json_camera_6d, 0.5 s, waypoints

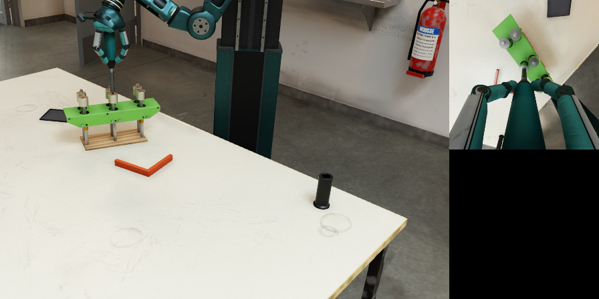R -359 -290 1626, -4 89 46, 65 -32 69, 26, tips 0 -22 152, 19 11 152, -17 10 152. Base. Camera 1572, 5 -89 -46
{"arm": {"position": [-0.359, -0.290, 1.626], "rotation": [-0.756, -0.329, 0.566, 0.653, -0.322, 0.685], "gripper": 0.026, "thumb": [0.000, -0.022, 0.152], "index": [0.019, 0.011, 0.152], "middle": [-0.017, 0.010, 0.152]}, "base": [0.000, 0.000, 0.000]}

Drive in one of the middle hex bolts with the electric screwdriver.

{"arm": {"position": [-0.358, -0.292, 1.627], "rotation": [-0.756, -0.329, 0.566, 0.653, -0.321, 0.686], "gripper": 0.011, "thumb": [0.002, 0.012, 0.131], "index": [-0.018, -0.019, 0.116], "middle": [0.016, -0.008, 0.126]}, "base": [0.000, 0.000, 0.001]}
